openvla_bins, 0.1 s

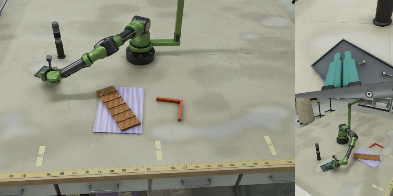R -549 -148 1686, -43 -24 87, 88 -31 36, 6. Camera 1079, 2 -73 -68

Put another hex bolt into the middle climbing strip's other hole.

128 128 128 128 128 128 10
